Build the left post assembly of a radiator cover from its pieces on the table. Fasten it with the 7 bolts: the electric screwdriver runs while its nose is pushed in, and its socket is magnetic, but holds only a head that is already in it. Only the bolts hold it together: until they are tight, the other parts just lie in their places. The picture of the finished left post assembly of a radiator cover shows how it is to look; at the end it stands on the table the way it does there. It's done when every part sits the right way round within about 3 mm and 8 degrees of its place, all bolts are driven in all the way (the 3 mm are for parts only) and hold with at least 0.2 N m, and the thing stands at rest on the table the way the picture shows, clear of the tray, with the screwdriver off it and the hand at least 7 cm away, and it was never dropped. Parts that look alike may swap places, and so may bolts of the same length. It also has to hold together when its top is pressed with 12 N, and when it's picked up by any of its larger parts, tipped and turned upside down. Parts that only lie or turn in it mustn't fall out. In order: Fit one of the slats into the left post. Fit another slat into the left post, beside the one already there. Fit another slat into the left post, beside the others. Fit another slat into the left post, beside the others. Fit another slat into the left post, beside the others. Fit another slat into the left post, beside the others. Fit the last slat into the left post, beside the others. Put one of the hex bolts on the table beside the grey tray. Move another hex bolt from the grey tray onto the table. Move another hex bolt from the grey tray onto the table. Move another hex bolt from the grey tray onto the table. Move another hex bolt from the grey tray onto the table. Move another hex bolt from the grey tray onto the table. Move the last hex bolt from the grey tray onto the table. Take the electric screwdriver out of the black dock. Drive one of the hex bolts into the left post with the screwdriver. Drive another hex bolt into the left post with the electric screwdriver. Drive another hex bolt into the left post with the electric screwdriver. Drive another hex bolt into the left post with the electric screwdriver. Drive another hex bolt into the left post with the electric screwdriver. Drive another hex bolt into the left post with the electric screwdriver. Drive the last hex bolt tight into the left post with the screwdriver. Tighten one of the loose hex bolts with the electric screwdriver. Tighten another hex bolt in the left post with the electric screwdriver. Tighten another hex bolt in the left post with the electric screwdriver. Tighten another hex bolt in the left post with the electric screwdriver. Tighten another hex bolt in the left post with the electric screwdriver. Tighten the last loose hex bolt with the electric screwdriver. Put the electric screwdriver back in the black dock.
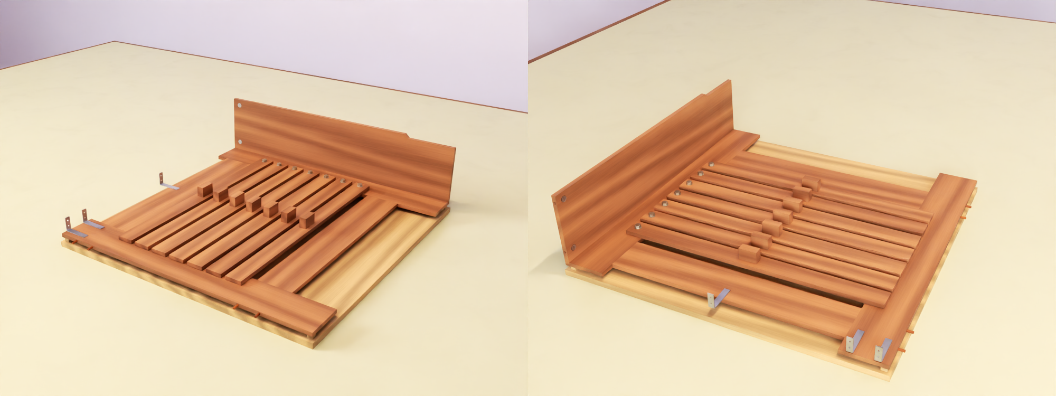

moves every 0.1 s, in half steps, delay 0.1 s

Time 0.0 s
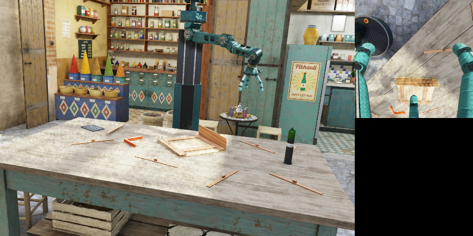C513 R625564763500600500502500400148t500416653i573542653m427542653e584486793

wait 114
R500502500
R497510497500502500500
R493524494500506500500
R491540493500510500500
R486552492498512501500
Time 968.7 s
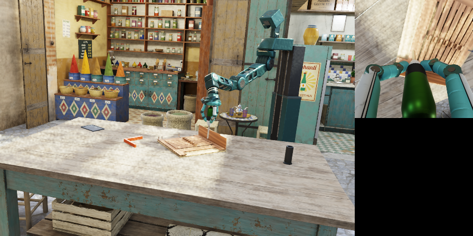C513 R558602679494600501473498596024t500481651i518511651m482510651e603553741

R603482459502490496500t502522488i463483473m534492479
R605484469502490496500t502522488i463482472m534492479
R605486469502488496500t502522488i463482472m534492479
R602486465502488496500t502522488i463483473m534492479
R600484465501488498500t502522488i463483473m534492479
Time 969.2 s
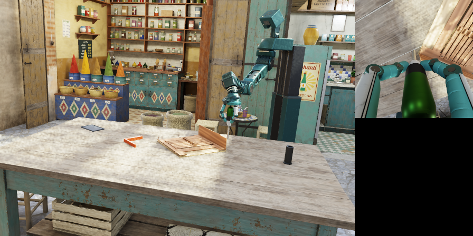C513 R582598669496600502464497593024t500481651i518511651m482510651e614560736

R596478465500488500500t502522488i463483473m534492479
R596478465500488500500t502522488i463482472m534492479
R596478463500490500500t502522488i463482472m534492479
R600480460500490500500t502522488i463483473m534492479
R604484460500488500500t502522488i463483473m534492479
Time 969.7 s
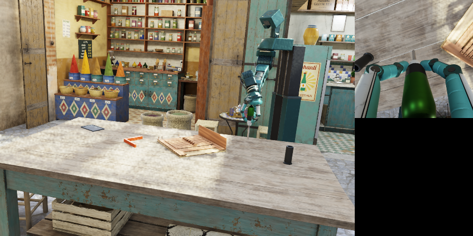C513 R609594659496600502454497589024t500481651i518511651m482510651e627561730

R605490463498488499500t502522488i463482472m534492479
R604492466498490499500t502522488i463482472m534492479
R603492473498490499500t502522488i463482472m534492479
R599490475497490501500t502522488i463483473m534492479
R593492479497492501500t502522488i463483473m534492479
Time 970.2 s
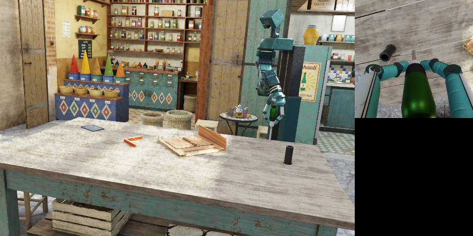C513 R640591649496600501444497583024t500481651i518511651m482510651e645557723

R586494485498492499500t502522488i463482472m534492479
R572498491498492499500t502522488i463482472m534492479
R555500495498494499500t502522488i463482472m534492479
R537508497t502522488i463483473m534492479
R522512499t502522488i463483473m534492479
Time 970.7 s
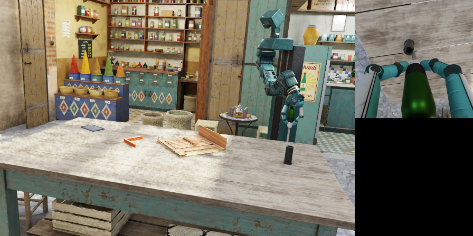C513 R659591645496600499439498579024t500481651i518511651m482510651e654557721

R511508501t502522488i463482472m534492479
Rt502522488i463482472m534492479
Rt502522488i463482472m534492479
Rt502522488i463483473m534492479
Rt502522488i463483473m534492479
Rt502522488i463482472m534492479
Rt502522488i463482472m534492479
Rt502522488i463482472m534492479
Rt502522488i463483473m534492479
Rt502522488i463483473m534492479
Rt502522488i463482472m534492479
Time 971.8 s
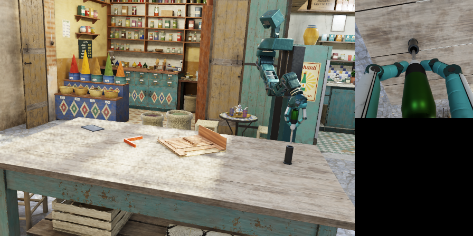C513 R661593645496600499439498579024t500481651i518511651m482510651e655557722

Rt502522488i463482472m534492479
Rt502522488i463482472m534492479
R499498502t502522488i463483473m534492479
R499504502t502522488i463483473m534492479
R499512502t502522488i463482472m534492479
R499524502t502522488i463482472m534492479
R500536500t502522488i463482472m534492479
R500550500t502522488i463483473m534492479
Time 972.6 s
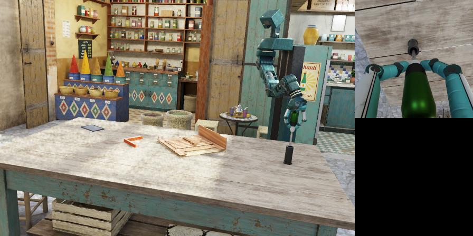C513 R661597645496600499439498579024t500481651i518511651m482510651e655559722

R502558501t502522488i463483473m534492479
R501562503t502522488i463482472m534492479
R499558502t502522488i463482472m534492479
R499544502t502522488i463482472m534492479
R500528500t502522488i463482473m534492479
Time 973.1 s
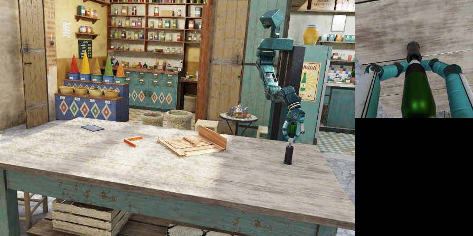C513 R661613645496600500439498579024t500481651i518511651m482510651e655563725

R500516500t502522488i463482473m534492479
R500510500t502522488i463483473m534492479
Rt502522488i463483473m534492479
Rt502522488i463483473m534492479
Rt502522488i463483473m534492479
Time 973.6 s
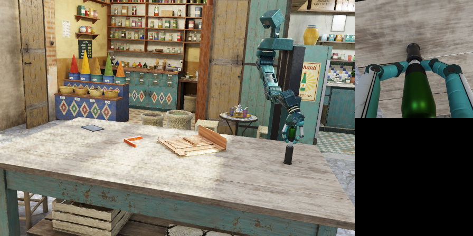C513 R661617645496600499439498579024t500481651i518511651m482510651e655564725

Rt502522488i463483473m534492479
Rt502522488i463483473m534492479
Rt502522488i463483473m534492479
Rt502522488i463483473m534492479
Rt502522488i463483473m534492479
Rt502522488i463483473m534492479
Rt502522488i463483473m534492479
Rt502522488i463483473m534492479
Rt502522488i463483473m534492479
Rt502522488i463483473m534492479
Rt502522488i463483473m534492479
Rt502522488i463483473m534492479
R502500501t502522488i463483473m534492479
R502502501t502522488i463482473m534492479
R502506501502500501500t502522488i463483473m534492479
R500508500t502522488i463483473m534492479
R500506500t502522488i463483473m534492479
R499506502t502522488i463482473m534492479
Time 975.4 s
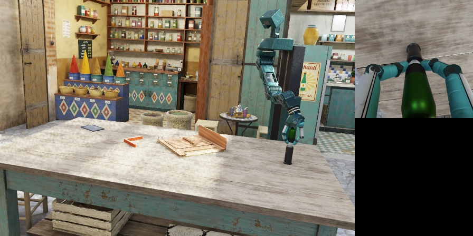C513 R661619645496600500439497579024t500481651i518511651m482510651e655563725

R499504502t502522488i463482473m534492479
R499502502t502522488i463483473m534492479
Rt502522488i463483473m534492479
Rt502522488i463483473m534492479
Rt502522488i463482473m534492479
Rt502522488i463482473m534492479
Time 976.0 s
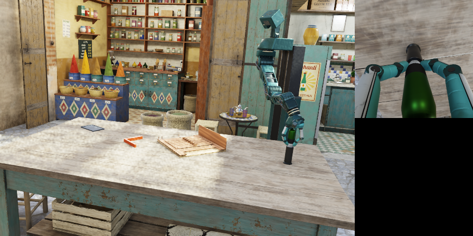C513 R661620645496600500439498580024t500481651i518511651m482510651e655564725

Rt502522488i463483473m534492479
Rt502522488i463483473m534492479
Rt502522488i463483473m534492479
Rt502522488i463483473m534492479
Rt502522488i463482473m534492479
Rt502522488i463482473m534492479
Rt502522488i463483473m534492479
Rt502522488i463483473m535492479
Rt502522488i463483473m535492479
R500500500t501511495i479490489m518493492
Rt500501500i499500500m501500500
Rt500499500i501500500m499500500
Rt500499500i501500500m499501500
Rt500498499i501500499m499501499
Rt500498499i501501499m499501499
Rt500490500i508504500m492505500
Rt500485501i513508501m485508501
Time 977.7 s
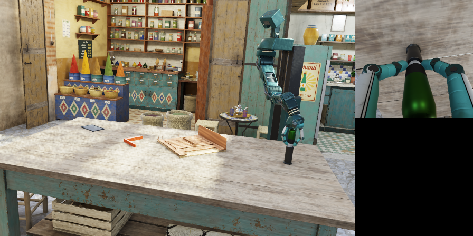C513 R661620645496600500439498580030t500478651i521512651m479512651e655564725

Ri511506501m489507501
Rt500493501
Rt500497501
hold
R499494502
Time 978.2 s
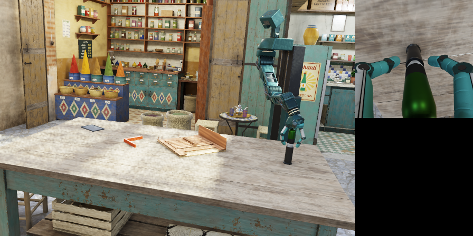C513 R661620645496600500439498580060t500462653i533519652m467519652e655564725

R501484503
R499468502
R499450502
R498432499
R501422498500500500500
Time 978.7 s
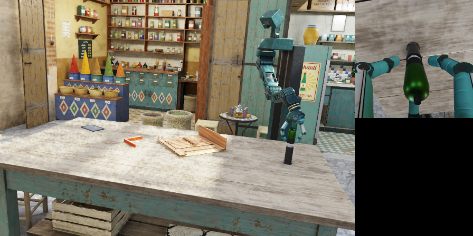C513 R661610645496600500439498579060t500462653i533519652m467519652e655563724

R501422498
R502428501
R499442502
R499458502
R498474499
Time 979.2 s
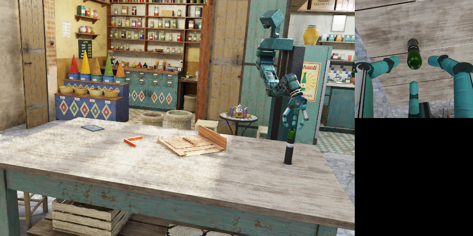C513 R661593645496600500439498579060t500462653i533519652m467519652e655558722

hold
R499500502
hold
hold
hold
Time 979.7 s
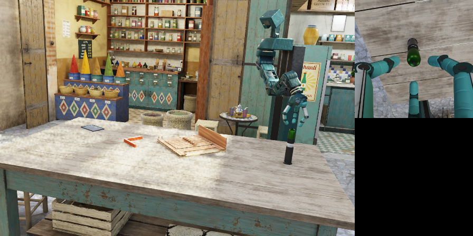C513 R661591645496600500439498579060t500462653i533519652m467519652e655556721

hold
hold
hold
hold
hold
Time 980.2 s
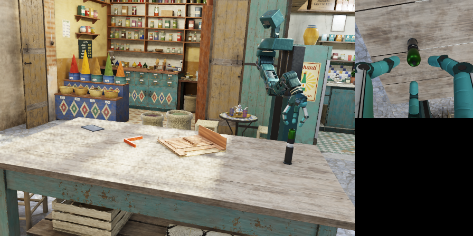C513 R661591645496600500439498579060t500462653i533519652m467519652e655556721

done
